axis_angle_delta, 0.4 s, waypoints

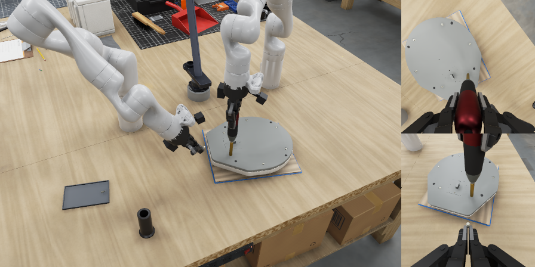R 410 -200 883, -1 60 -80, 100 0 -2, 2. L 421 -77 973, 0 0 -100, 73 -69 0, 34. Camera 1199 -571 1741, -67 32 -67, 44 90 0

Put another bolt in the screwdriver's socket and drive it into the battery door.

right position: 0.0 0.0 0.0; rotation: -0.49 -0.83 -0.26 0.2; gripper: 0.0
left position: 0.0 0.0 -0.4; rotation: -1.00 -0.07 -0.05 0.2; gripper: 2.0
